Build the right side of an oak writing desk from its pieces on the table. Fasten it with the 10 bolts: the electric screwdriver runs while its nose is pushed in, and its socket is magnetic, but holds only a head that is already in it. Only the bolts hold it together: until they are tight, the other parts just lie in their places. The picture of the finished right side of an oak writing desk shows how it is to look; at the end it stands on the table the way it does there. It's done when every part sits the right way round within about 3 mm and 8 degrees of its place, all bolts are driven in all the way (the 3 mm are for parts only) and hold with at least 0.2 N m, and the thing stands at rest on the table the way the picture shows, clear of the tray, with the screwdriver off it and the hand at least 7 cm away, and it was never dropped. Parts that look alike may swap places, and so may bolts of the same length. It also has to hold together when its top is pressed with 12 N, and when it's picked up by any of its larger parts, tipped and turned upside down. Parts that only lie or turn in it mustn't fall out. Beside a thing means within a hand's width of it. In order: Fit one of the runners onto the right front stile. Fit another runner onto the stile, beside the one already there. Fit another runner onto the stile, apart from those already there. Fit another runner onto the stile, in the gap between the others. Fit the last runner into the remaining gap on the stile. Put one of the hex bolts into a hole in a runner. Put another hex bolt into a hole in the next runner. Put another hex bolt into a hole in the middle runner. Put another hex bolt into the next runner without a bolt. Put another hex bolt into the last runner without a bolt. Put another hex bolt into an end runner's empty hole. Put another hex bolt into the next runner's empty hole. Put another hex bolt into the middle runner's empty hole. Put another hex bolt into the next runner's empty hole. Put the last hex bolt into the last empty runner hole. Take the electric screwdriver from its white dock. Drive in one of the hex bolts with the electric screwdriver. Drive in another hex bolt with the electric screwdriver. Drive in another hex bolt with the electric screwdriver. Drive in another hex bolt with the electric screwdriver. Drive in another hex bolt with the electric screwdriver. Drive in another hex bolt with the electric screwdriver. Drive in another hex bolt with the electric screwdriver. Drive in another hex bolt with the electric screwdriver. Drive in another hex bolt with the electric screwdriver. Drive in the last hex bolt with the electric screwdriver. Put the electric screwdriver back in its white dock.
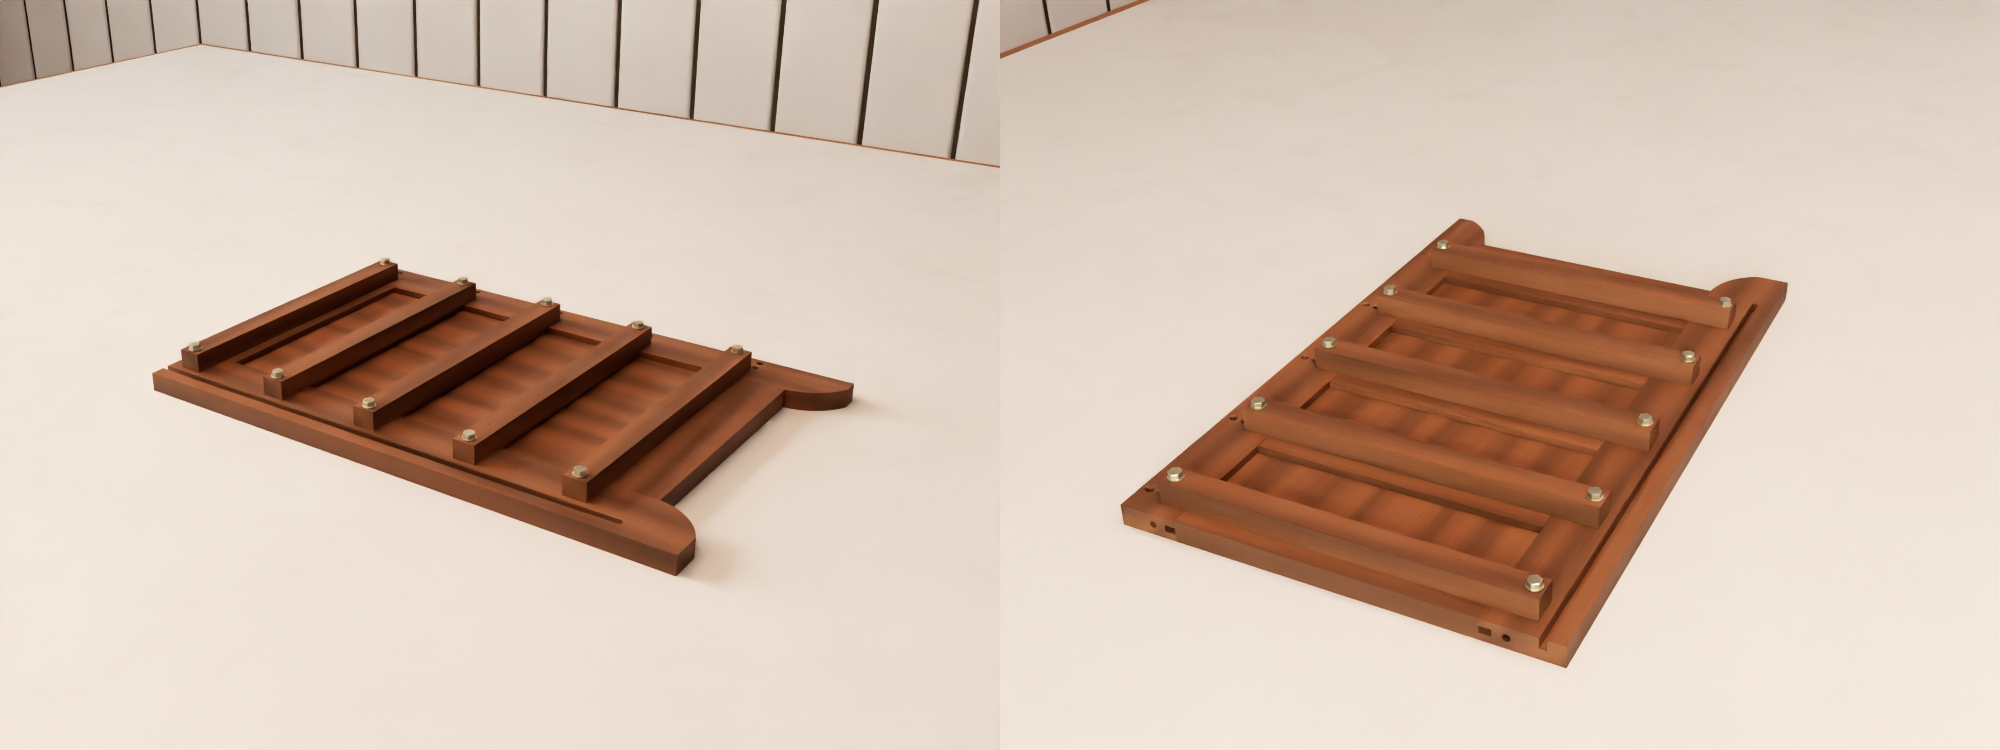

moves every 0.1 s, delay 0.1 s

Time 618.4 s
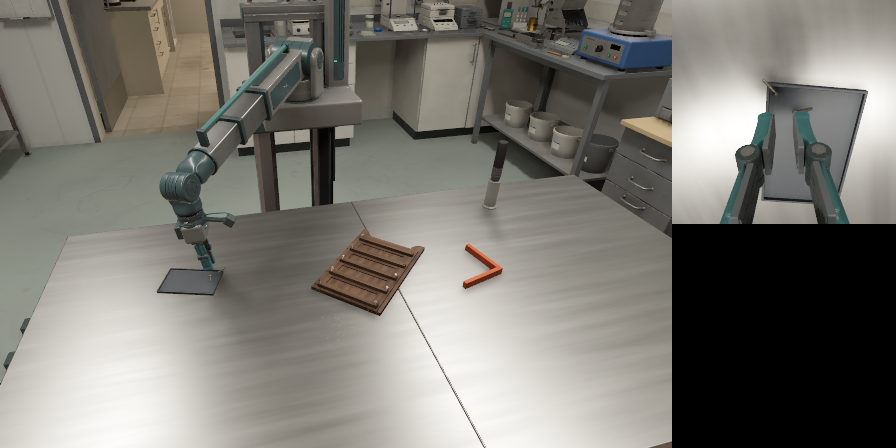C533 R416679480517599499494500400011e413618505

R501494496495543485500
R501495496494543485500
R500497496492543486500
R500499496491543488500
R500501497490543489500
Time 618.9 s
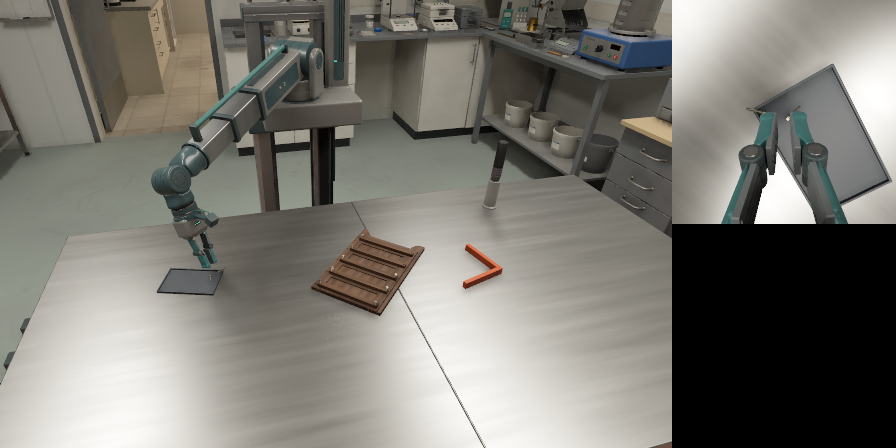C533 R416677478529593477439500421011e408619515

R499502498489540491500
R499503498489536493500
R499505498491527495500
R500507498494519497500
R500506499
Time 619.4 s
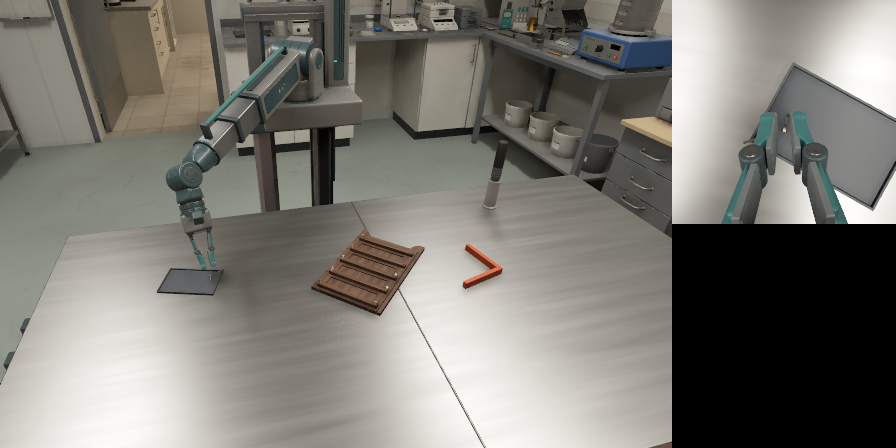C533 R416678477522585452409500459011e413624527

R500505499
R500502500499502500500
hold
hold
hold
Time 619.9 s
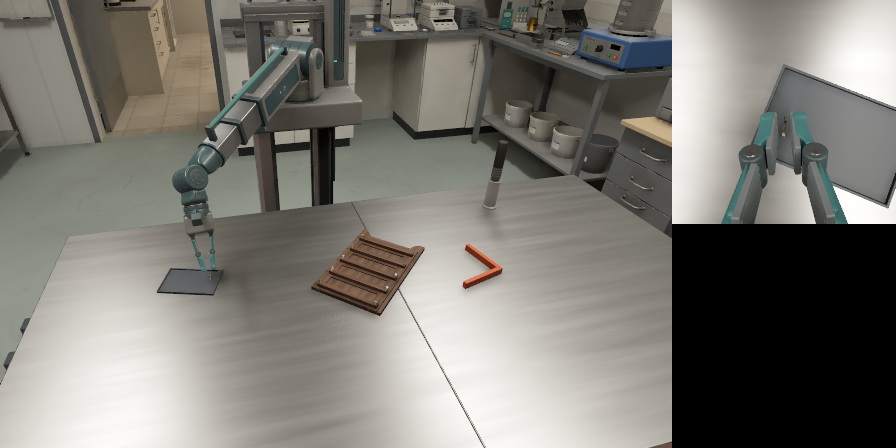C533 R416679476519584449406500465011e414625528

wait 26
R500501500
R501504500500502500500
R501508499500506500500
R501511499500511500500
R501513499500514500500
R501514500500512500500
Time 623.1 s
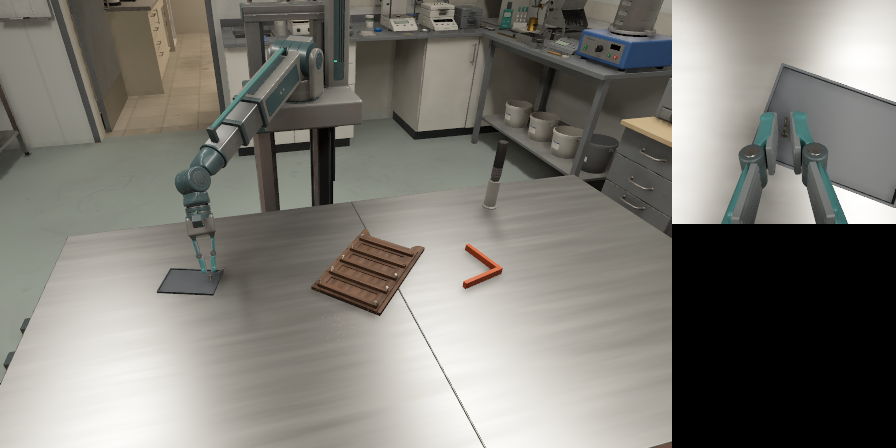C533 R416682476515584448404500472011e417627529

R501514500500508500500
R500511500
R499508499
hold
hold
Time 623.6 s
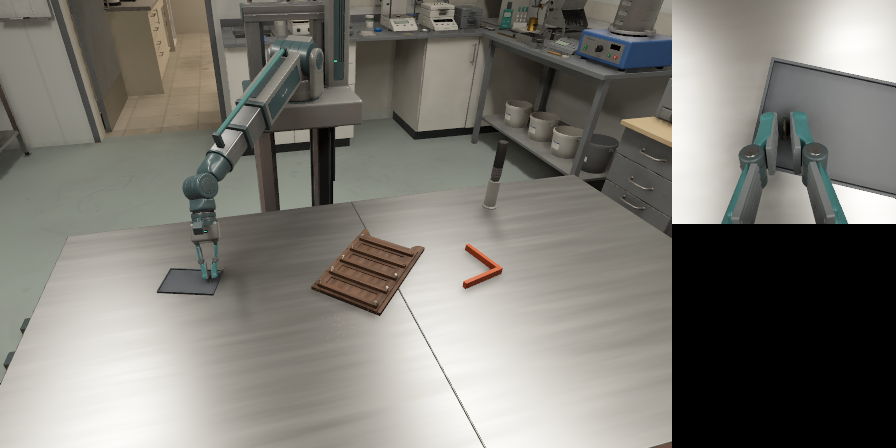C533 R416686476510584446402500481011e418631529

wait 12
R500501500501500500500
hold
hold
R500502500
R500502500500500500495
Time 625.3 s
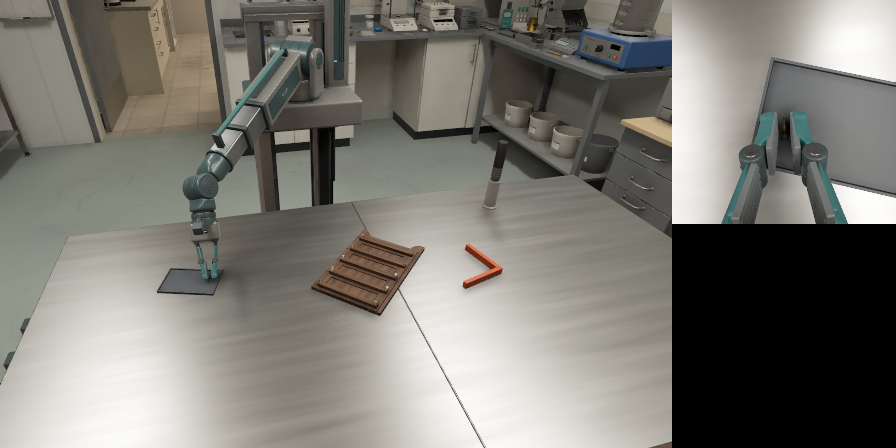C533 R416686476510584447402500481011e419630529

R500502500500500500495
R500502500500500500495
hold
hold
hold
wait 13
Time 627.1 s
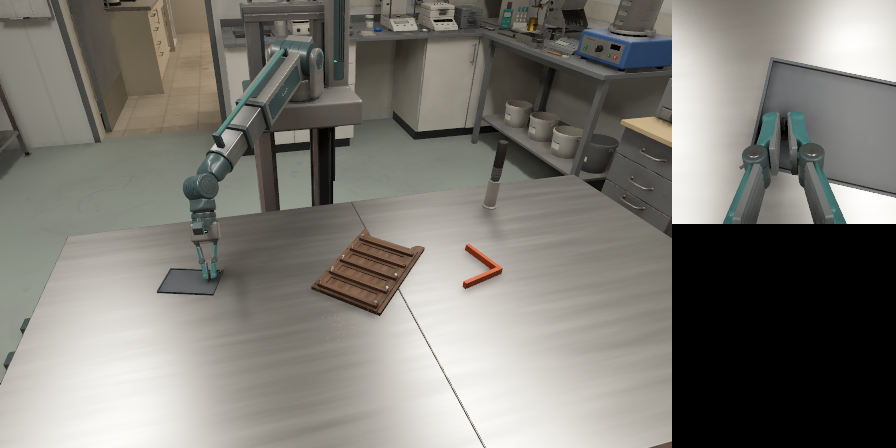C533 R416686476510584446402500481006e419631529

hold
R500499500501499500500
R501494500
R505487501504496501500
R514478503510490503500
R528473505516484505500
R544474507521480507500
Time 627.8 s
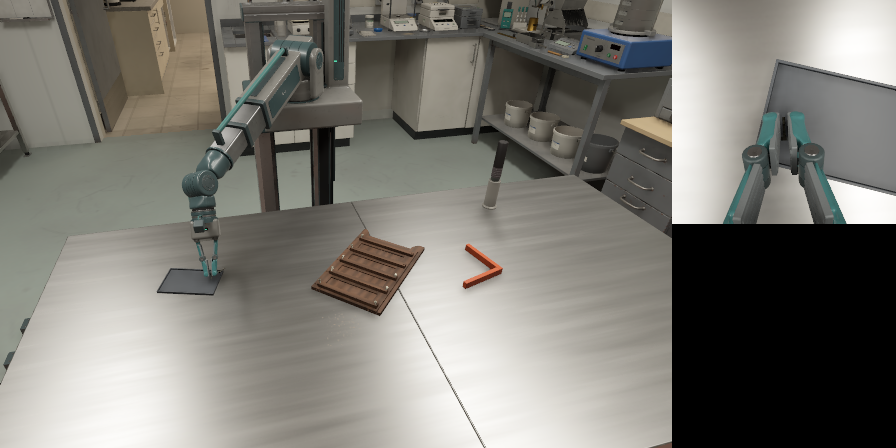C533 R418682477512587452403500475006e420624526

R557477508522478508500
R564481508521479509500
R567484507519480509500
R570487504517482509500
R571489503515483509500
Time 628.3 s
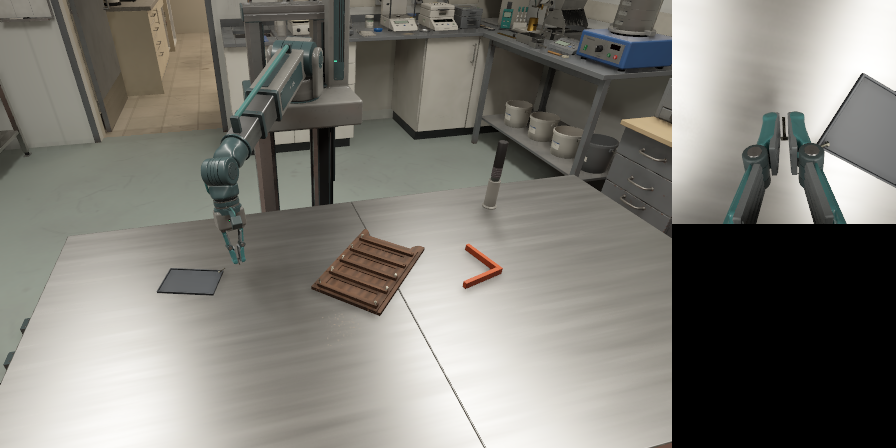C533 R441674479510598482414500449007e442613514

R571491503514483510500
R570492504513484510500
R569492504513484511500
R568493504512485511500
R568494505511485511500
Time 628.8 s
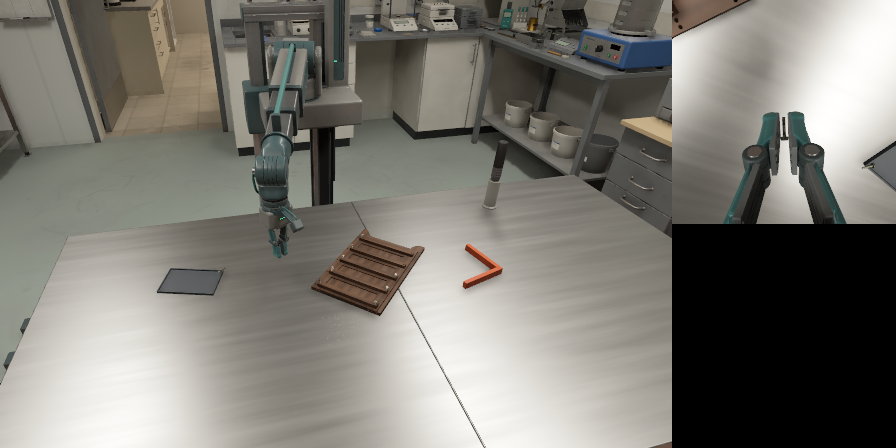C533 R469670481498600501427500431007e472609505

R567495507511485511500
R567497508510485511500
R566499507510485512500
R566500504509485513500
R566500501509485514500
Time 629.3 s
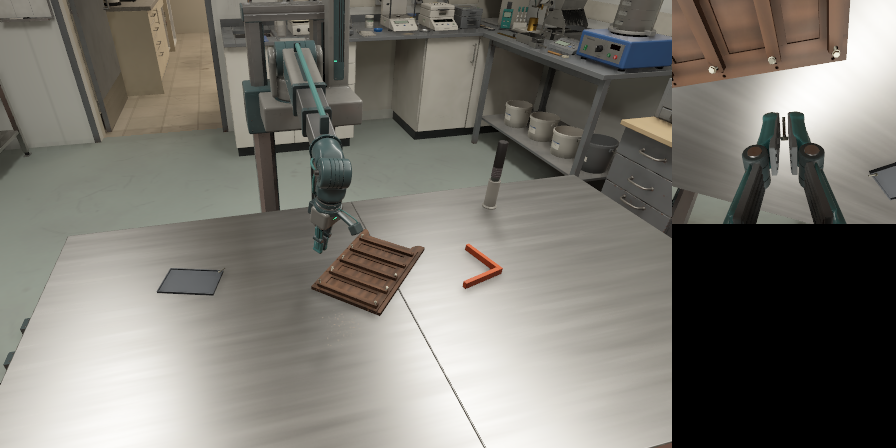C533 R495669484480597513443500418007e503610500

R567501501508484514500
R568502502508484515500
R568504503507483515500
R568506504507483517500
R567510504506482518500
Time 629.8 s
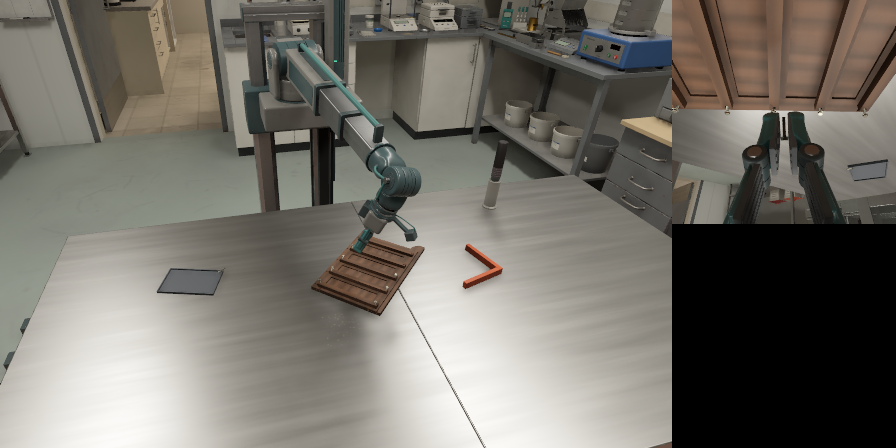C533 R522670484458589517463500407007e538615498

R567513504505480520500
R564516504505478522500
R556517503504478523500
R541517502502480520500
R525516502501485516500
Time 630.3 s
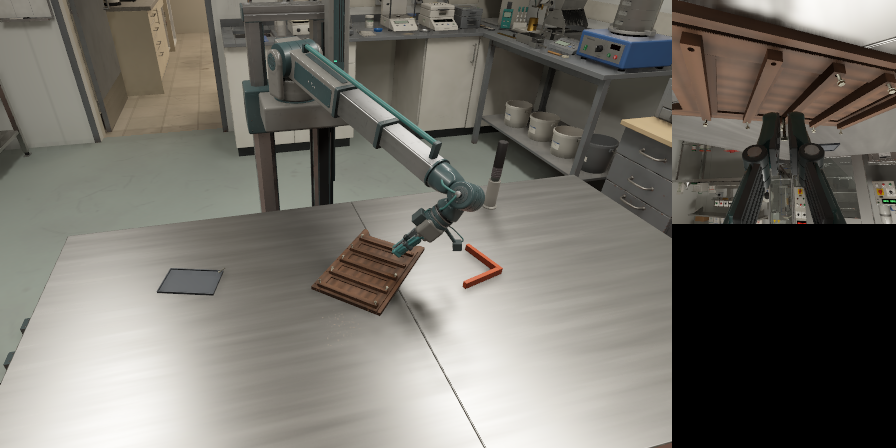C533 R546675486431572506490500400007e573630503

R512515502
R504512502
R501508501
hold
hold
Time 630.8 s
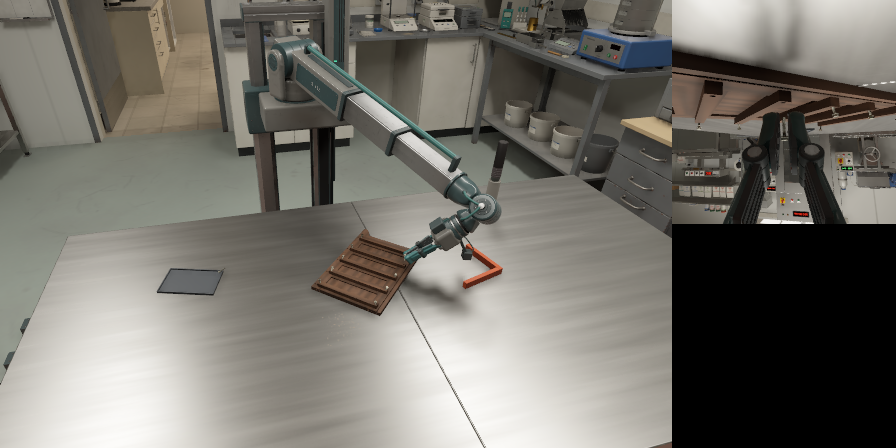C533 R551680487423564499501500400006e579636506

hold
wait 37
R500501500
R500504500
R500506500
R500506500
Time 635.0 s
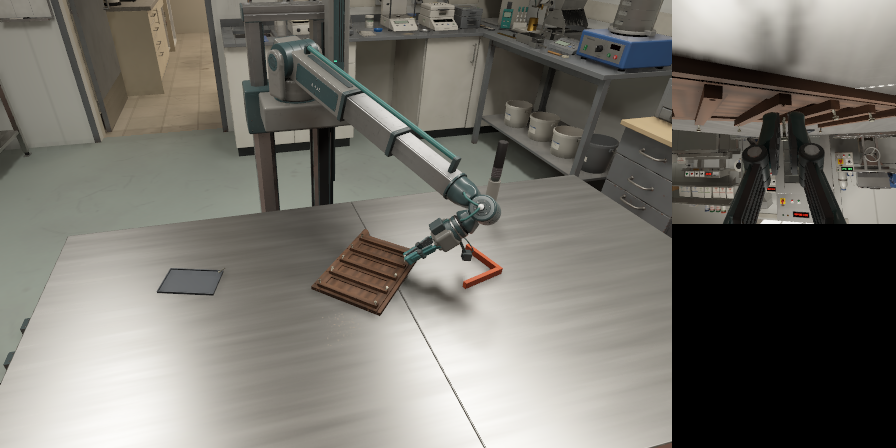C533 R551681487423564499501500400006e579637506

R500505500
R500504500
R500504500
hold
R499503500
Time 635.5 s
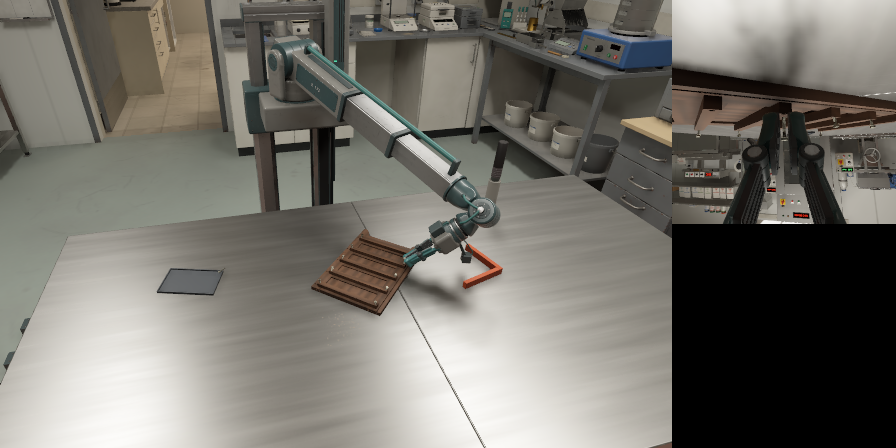C533 R551683487423564499501500400006e579639506

R499503500
R500503500
R500503500
R501503501
R500503501
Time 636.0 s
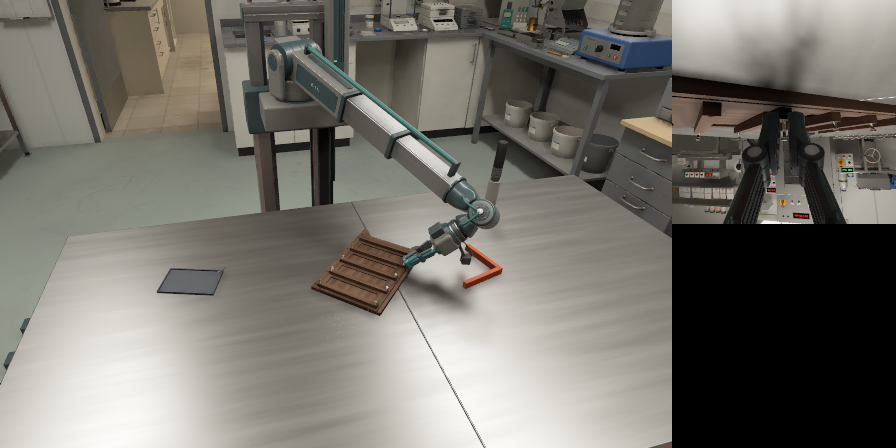C533 R550684487423564499501500400006e579640506

hold
hold
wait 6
R500500500500500500504
hold
hold
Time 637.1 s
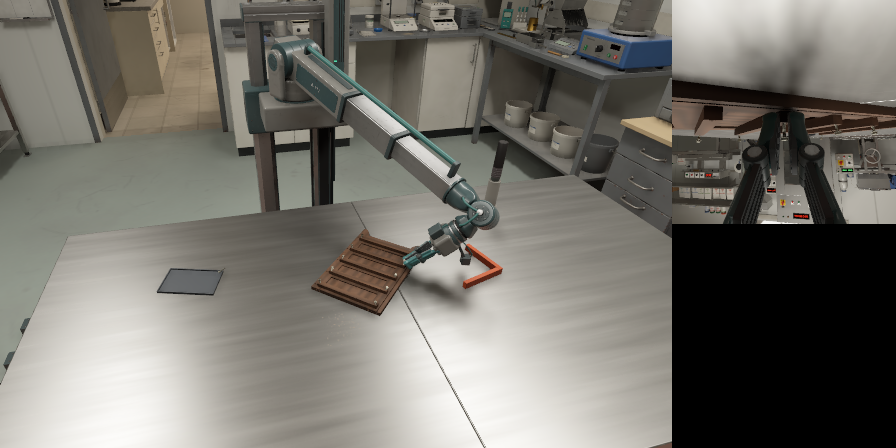C533 R550685487423564499501500400008e579640506

hold
hold
hold
hold
hold
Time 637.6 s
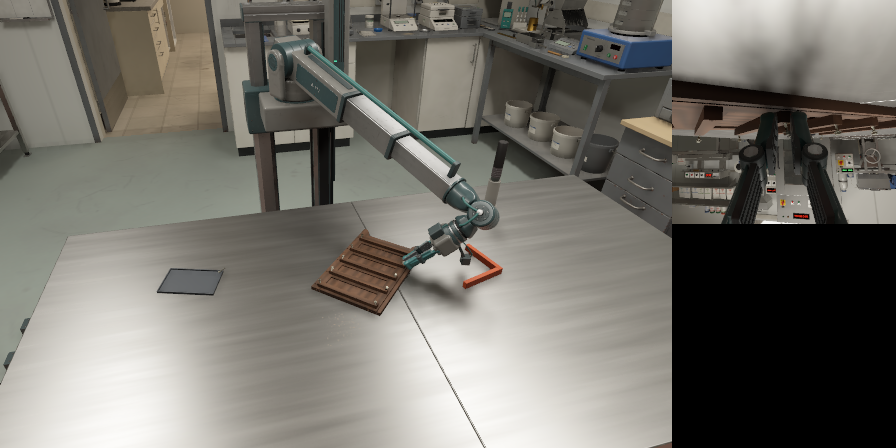C533 R550685487423564499501500400011e579640506

hold
hold
hold
hold
hold
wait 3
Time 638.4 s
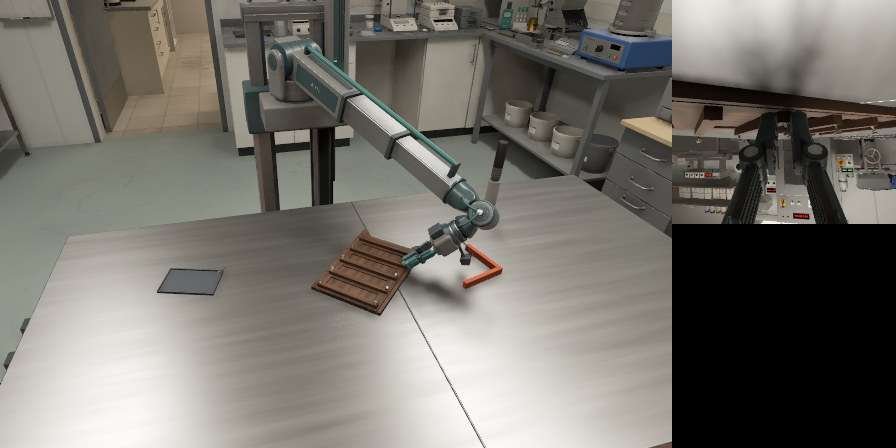C533 R550685487423564499501500400011e579640506

hold
hold
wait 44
R500497499
R500492499
R493485499500498497500
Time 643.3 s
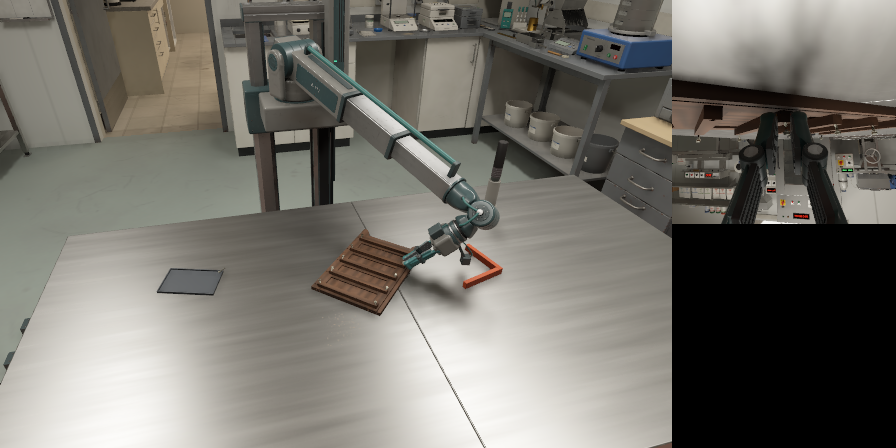C533 R550684487423564499501500400011e579639506

R482479499500494493500
R466476498501491488500
R451476497501489486500
R441480497502489485500
R435485499502489486500
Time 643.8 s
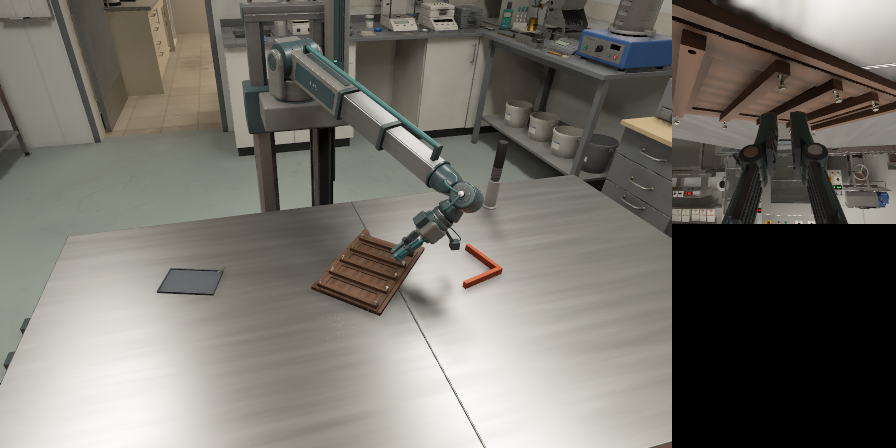C533 R537676486434574493511500401011e561627510

R433488500502490487500
R433490501502490488500
R432492501502491489500
R431493501502491490500
R429494500502491490500
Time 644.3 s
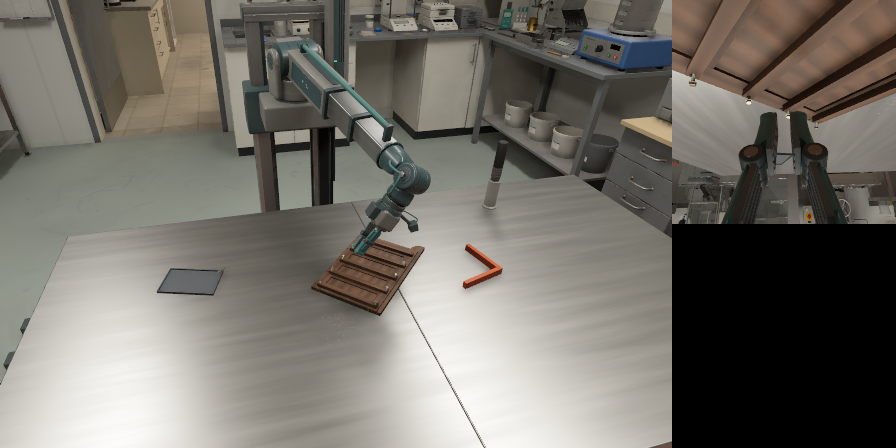C533 R511672486448585488524501403011e529617515

R428494499502492491500
R428496498503492491500
R429499499503492491500
R429502500503492491500
R428503502503492491500
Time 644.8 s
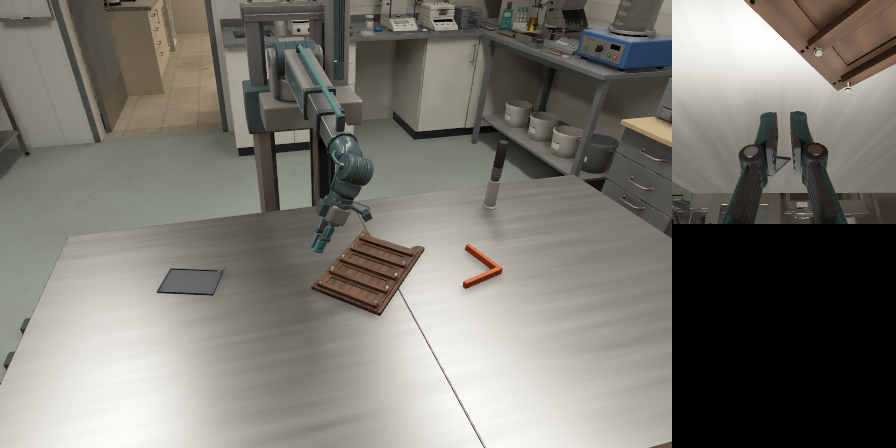C533 R483670486462591486535500406011e498613517

R428503502503492491500
R429502501504492491500
R430501499504492490500
R431502498505491490500
R431504499505491490500
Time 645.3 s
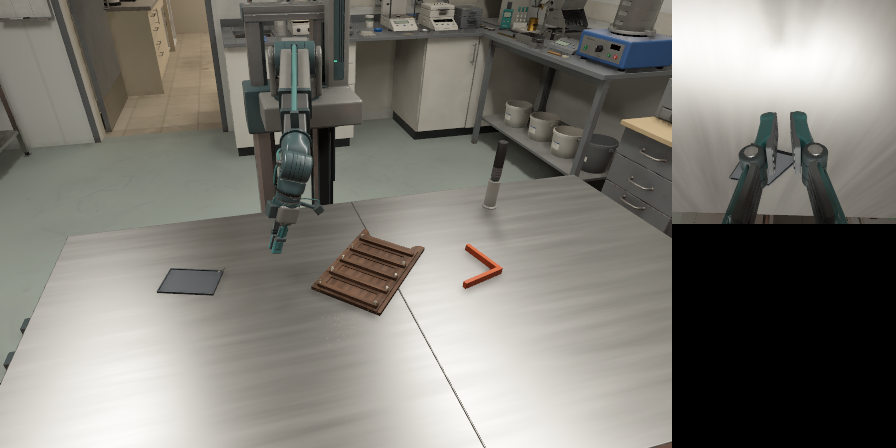C533 R455671486476596488545500411011e467611517

R430507500506490490500
R431510501507490489500
R432513501508488488500
R442516501508488488500
R457518501508489490500
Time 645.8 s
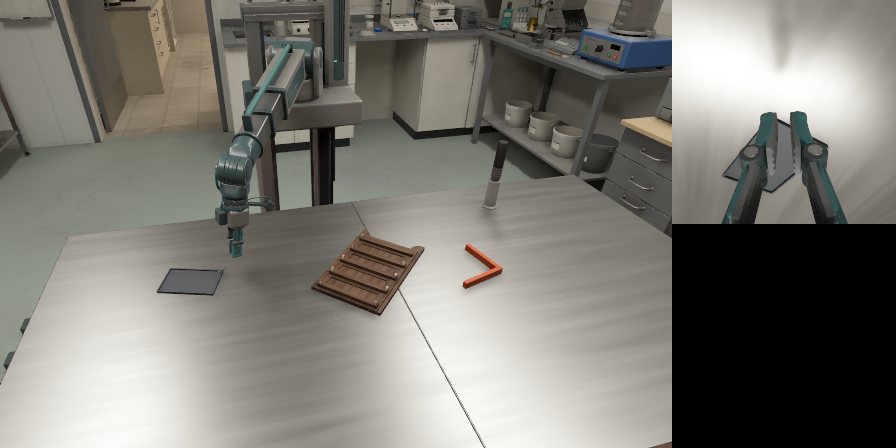C533 R428675486493600495558500419011e437613513

R473517501506492492500
R486514500
R493510500
hold
hold
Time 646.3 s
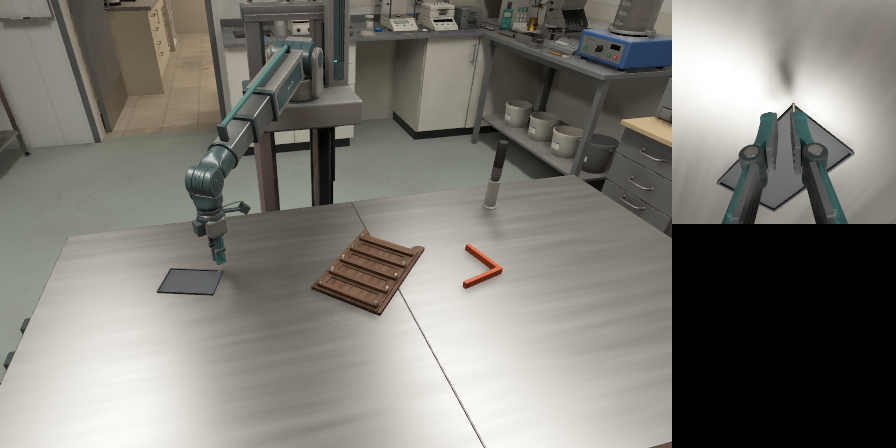C533 R421680486500600499564499423011e427618509

hold
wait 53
R499501499
R496502498
R494504496500499500500
R493507494
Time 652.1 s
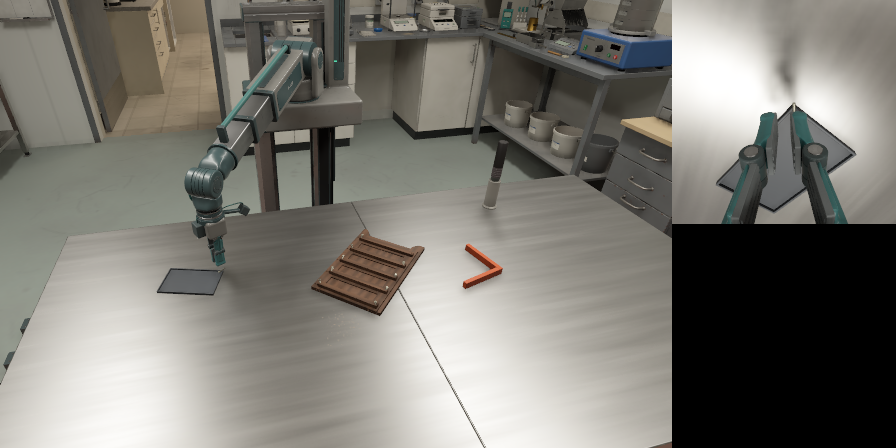C533 R420681486500600499564499423011e426618509

R494509494
R496511496500499500500
R498509498
R499506500
hold
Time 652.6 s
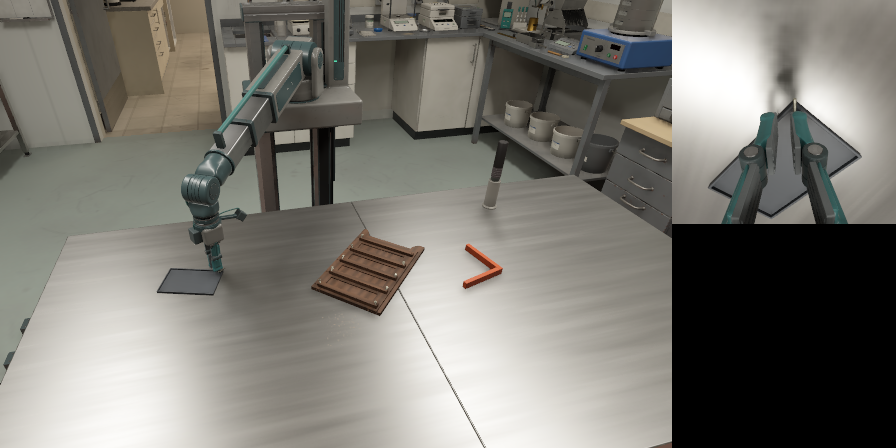C533 R419684484500600500565499424011e425622507

hold
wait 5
R499500499
R499501499
R499502499
R500503500
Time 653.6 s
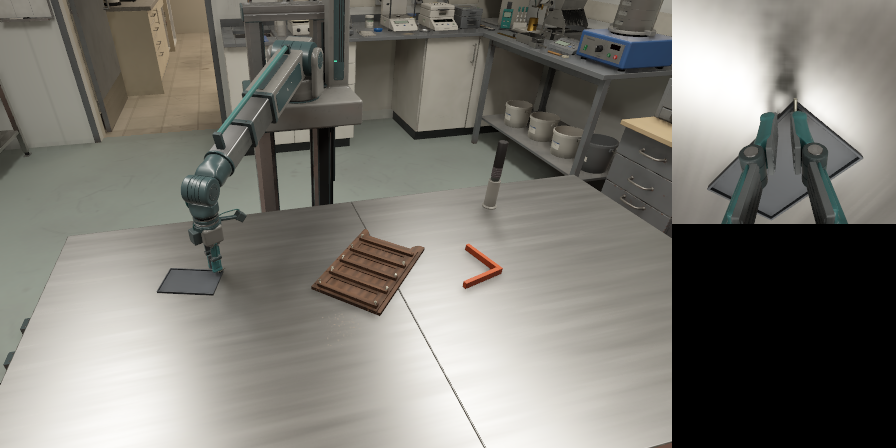C533 R419685484500600499565499424011e424622507

R500503500
R501503500
R501503499
R500503499
R500503499
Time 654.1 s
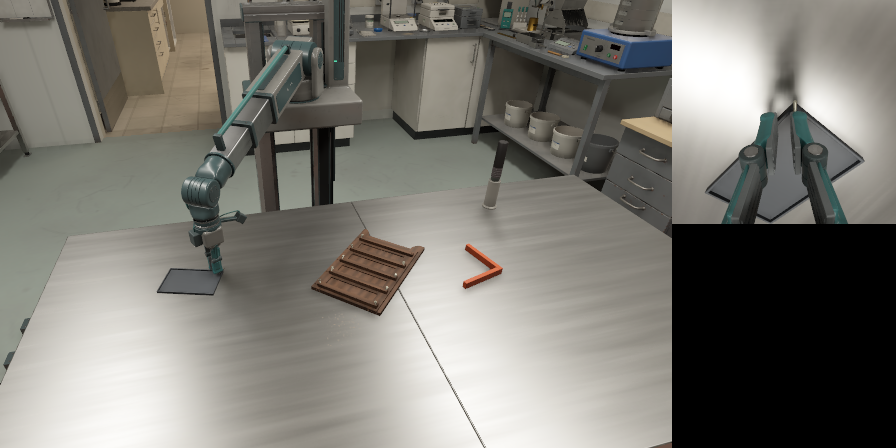C533 R419686484500600499565499424010e425623507

hold
R500500500
hold
hold
hold
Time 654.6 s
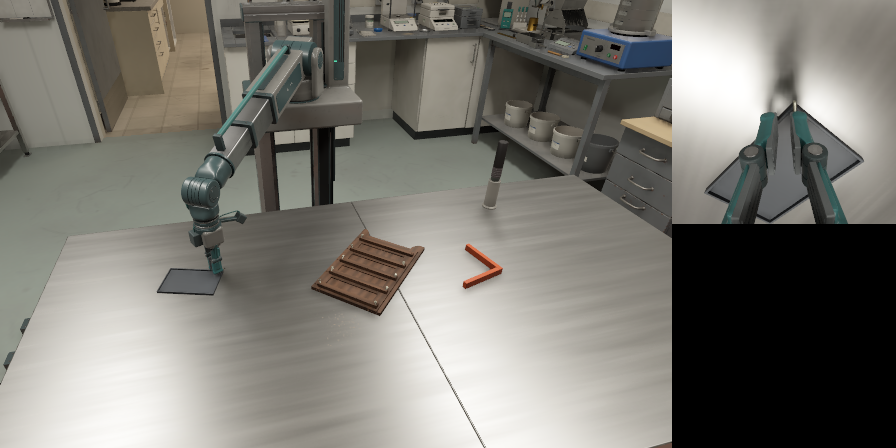C533 R419686484500600499565499424011e424623507

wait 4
R500501500
hold
R499501499
R497501498
R495501497
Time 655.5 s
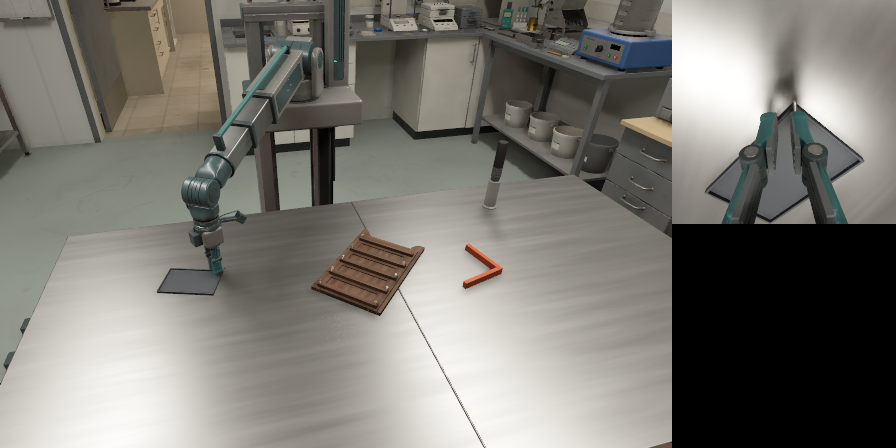C533 R419686484500600499565499424011e424623507

R493501496
R493502495
R493502494
R493502493
R493501492
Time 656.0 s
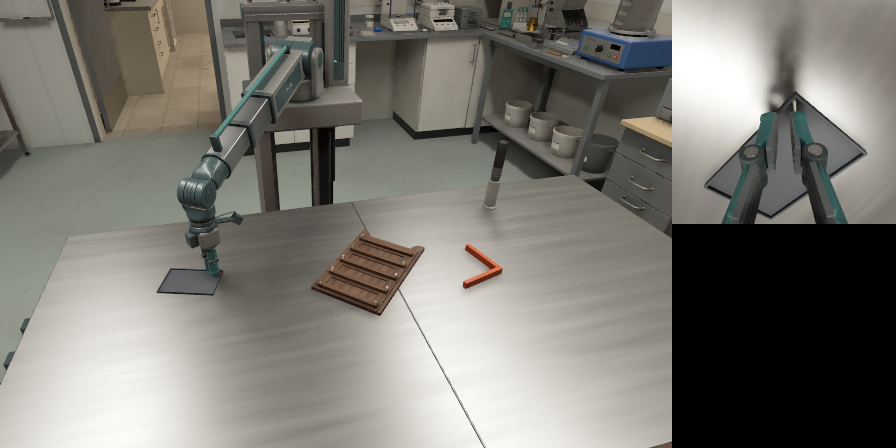C533 R416686482501600499565499424011e422623505

R493501493
R493501493
R495501495
R496501496
R498501497
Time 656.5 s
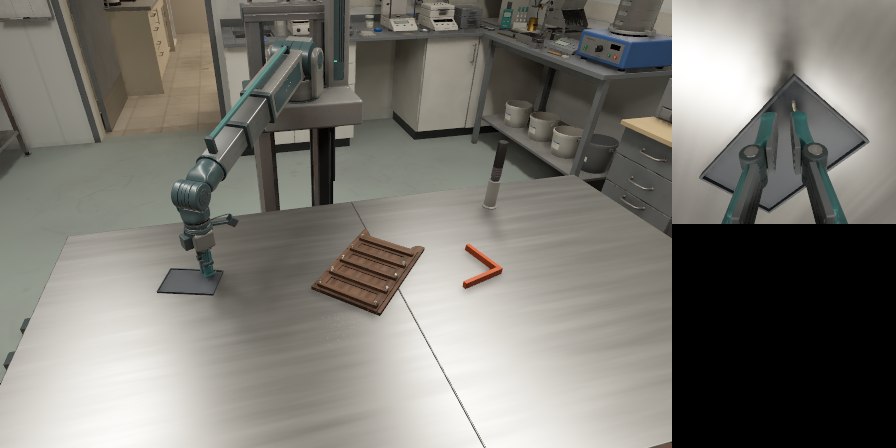C533 R414686480500600499565499424011e420623502

hold
hold
hold
hold
hold
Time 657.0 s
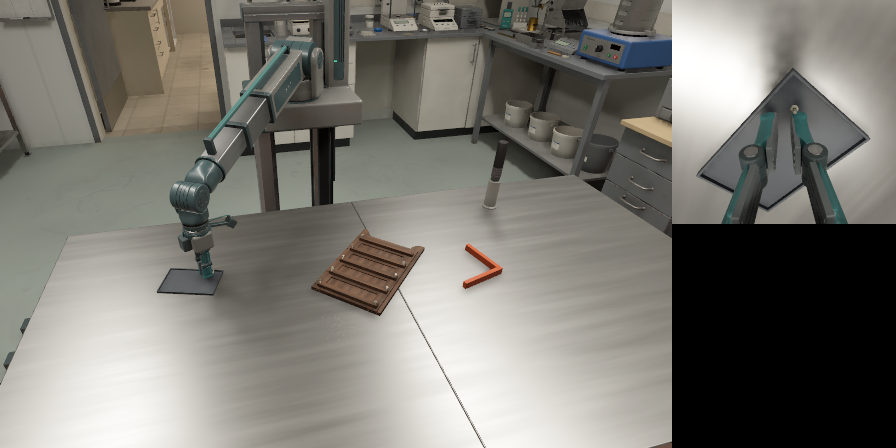C533 R413686479500600499565499424011e420623502

hold
hold
hold
hold
hold
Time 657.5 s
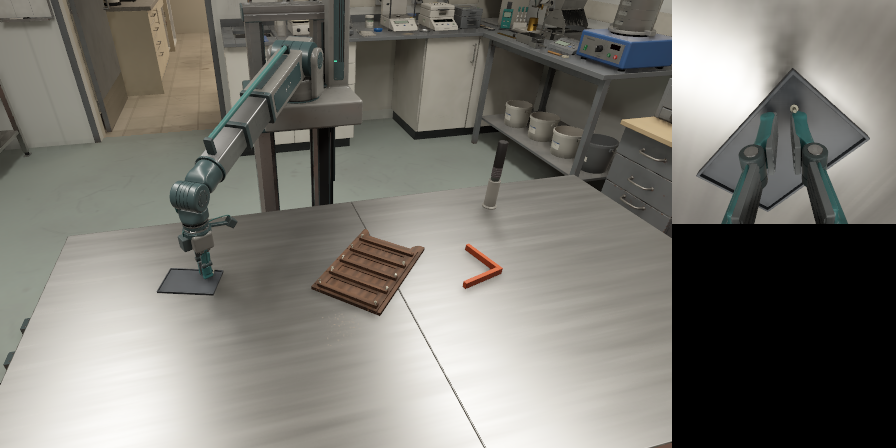C533 R413686479500600499565499424011e420623502

hold
hold
hold
hold
hold
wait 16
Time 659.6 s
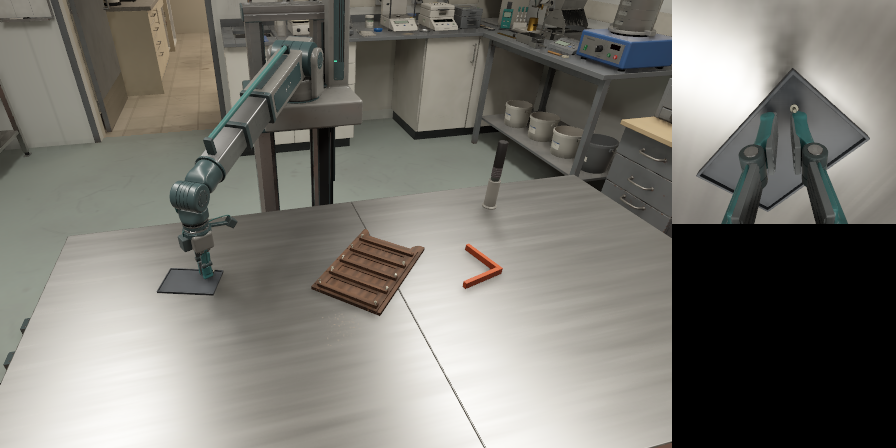C533 R413686479500600499565499424011e420623502

hold
hold
hold
hold
hold
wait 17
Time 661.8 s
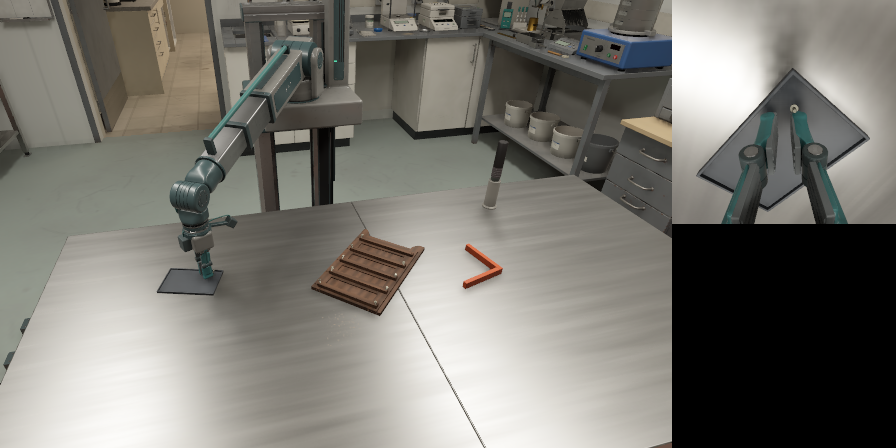C533 R413686479500600499565499424011e420623502

hold
hold
hold
hold
hold
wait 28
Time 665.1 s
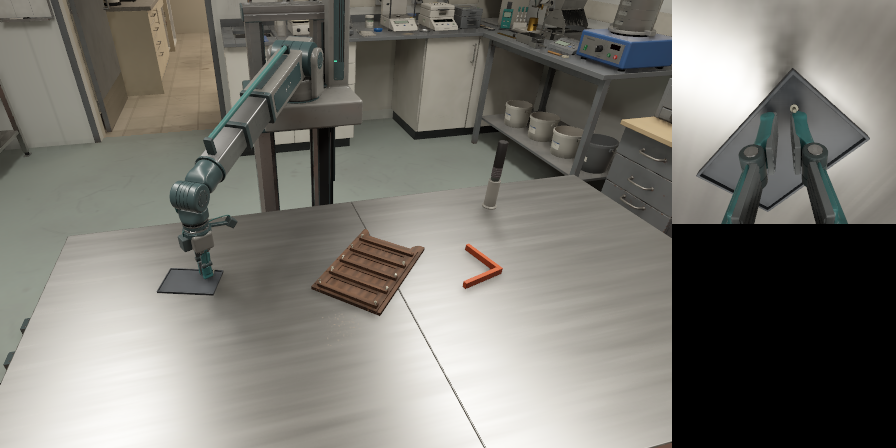C533 R413686479500600499565499424011e420623502

R499500500
R497500499
R495499497
R493498495
R493497495
R494495495
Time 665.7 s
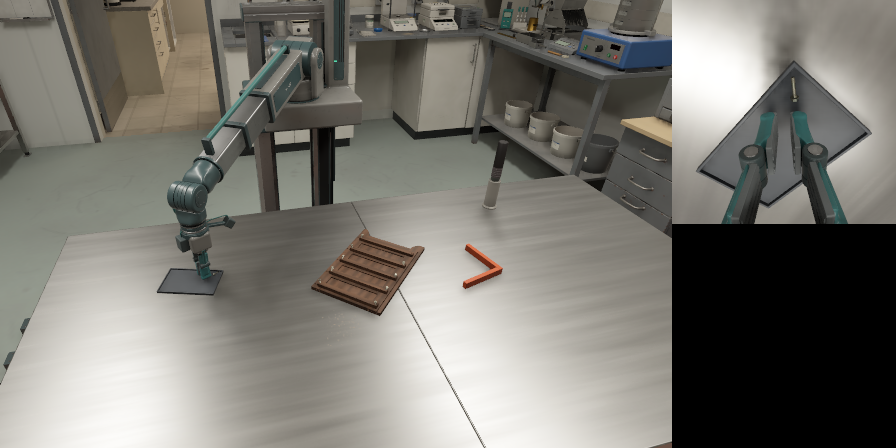C533 R412686478500600499565499424011e418623501

R495492497
R497490498
R499490499
R500491500
R500493500
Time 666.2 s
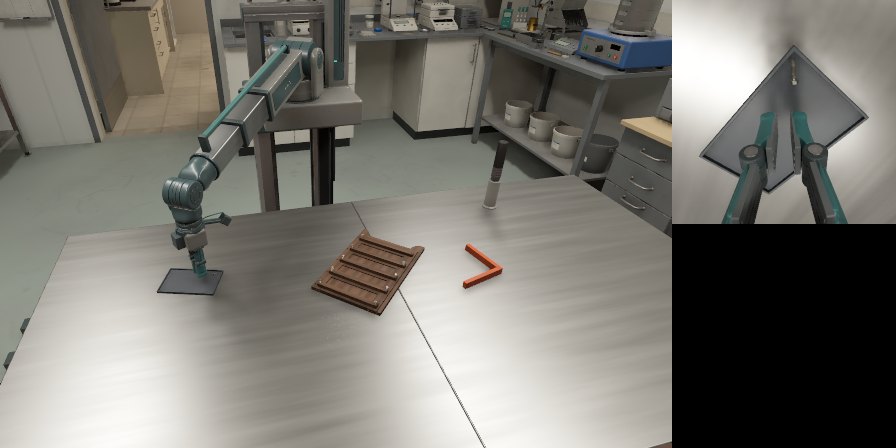C533 R410682477500600499565499424011e417620500

R500496500
hold
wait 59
R501499500501500499500
R503496501505499495500
R507493502511498488500
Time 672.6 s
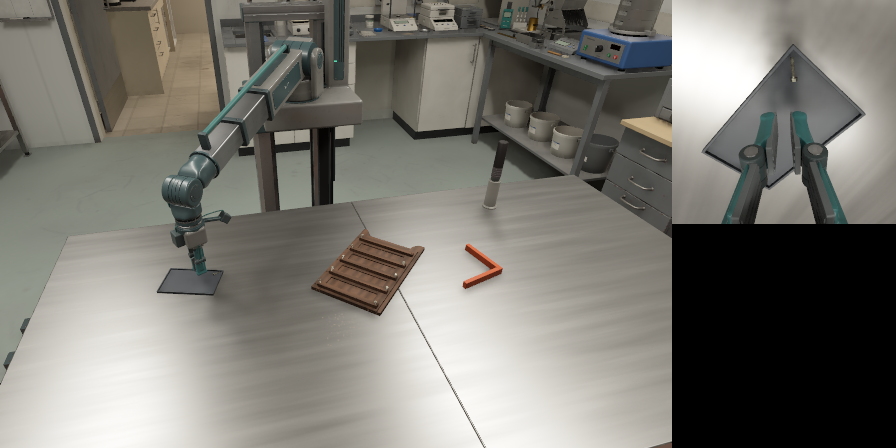C533 R411681477501600500565499424011e417619499

R514491506519497479500
R519490509524496473500
R520494509525495472500
R516499508523495475500
R510504505517497482500
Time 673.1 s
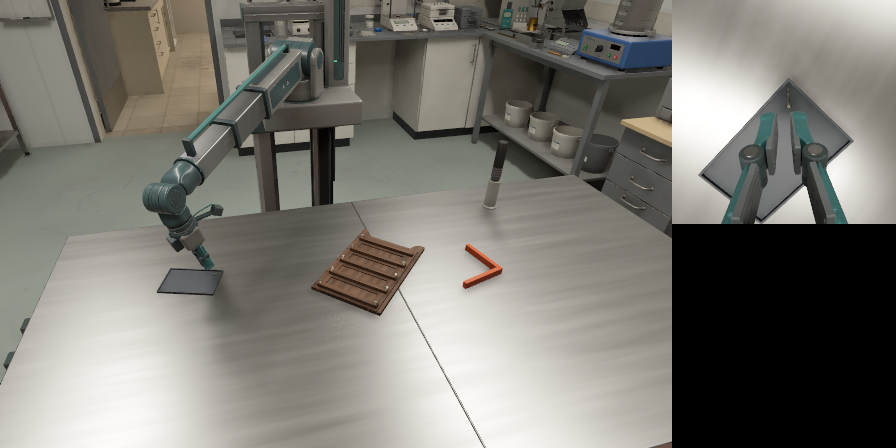C533 R416678480528593526568500427011e407622486

R505506503511498488500
hold
R501503501
hold
hold
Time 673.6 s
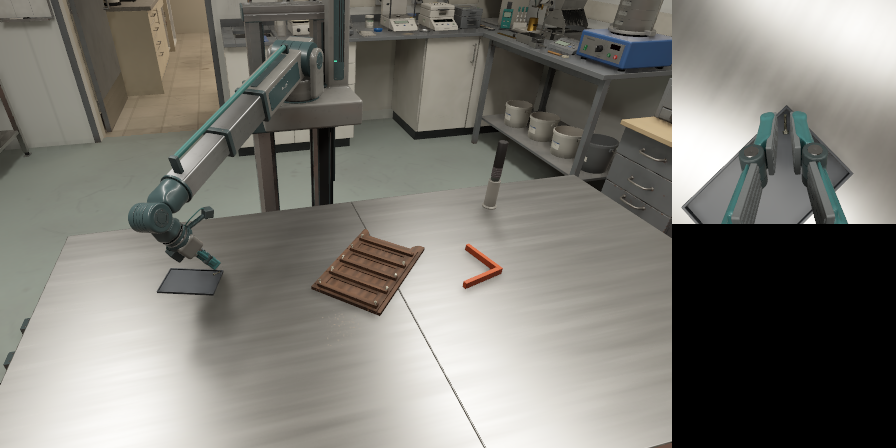C533 R418679481539584537570499428011e404626482

hold
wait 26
R500503500
R501506501
R501510501
R502512501
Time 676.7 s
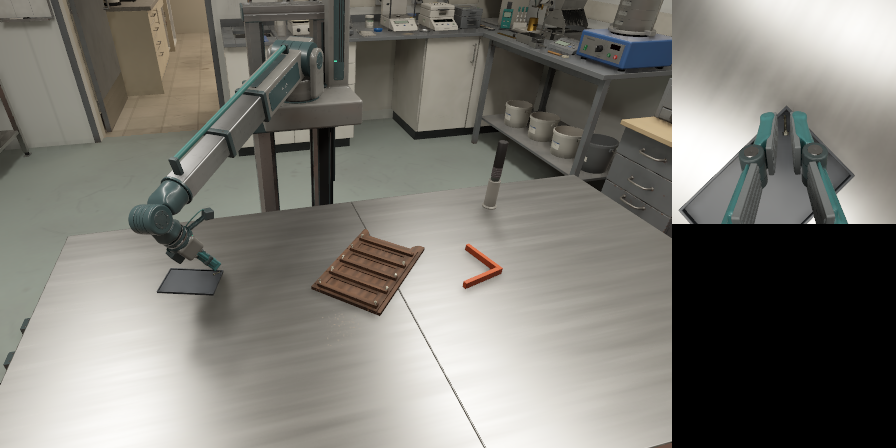C533 R418681481539584538570499429011e404628482

R501513500
R501513500
R500511500
R500508500
hold
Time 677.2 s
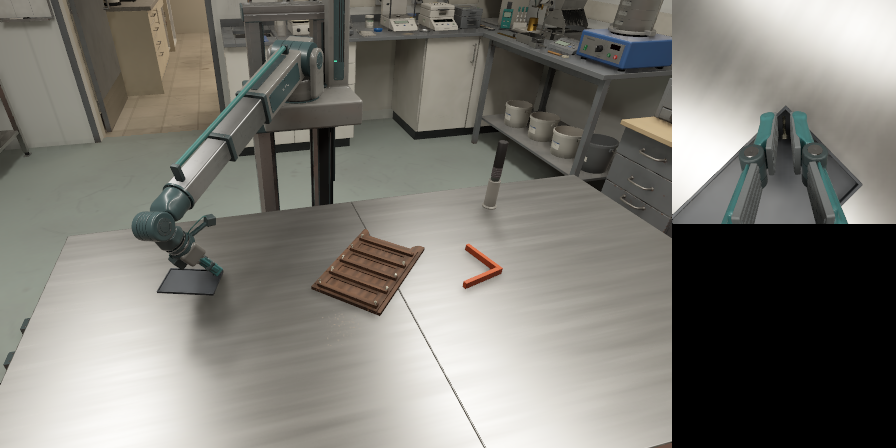C533 R419686481539584538570499429011e404632482

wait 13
R500501500
R500501500501500500495
R500501500501500500495
R500502500500500500495
hold
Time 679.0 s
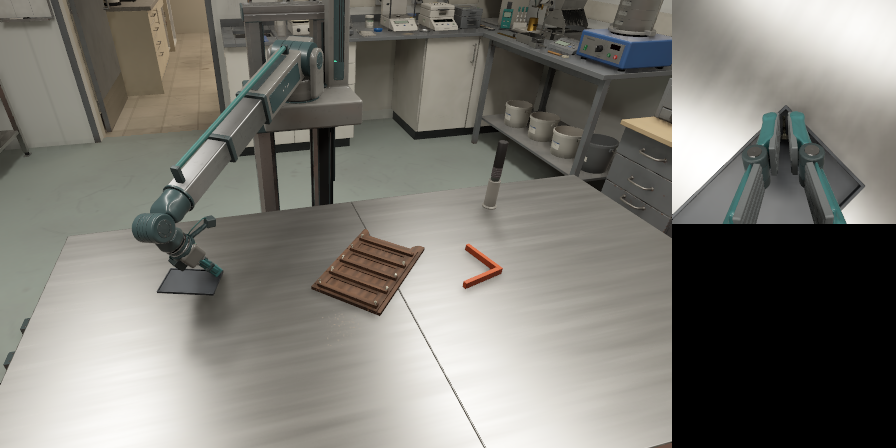C533 R419686481539584538570500429007e404632481

hold
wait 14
R501500500
R501496500
R504489500498499502500
R513481502493498507500
